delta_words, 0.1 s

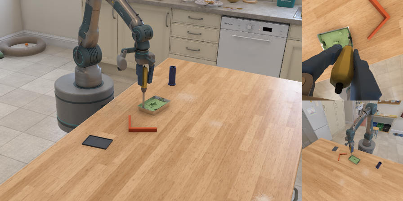R -25 747 1721, -1 100 1, -91 0 -42, 30. Base. Camera 914, 1 44 90, 100 -3 0

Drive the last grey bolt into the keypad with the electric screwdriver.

R down 3 tipaway 0 close 10
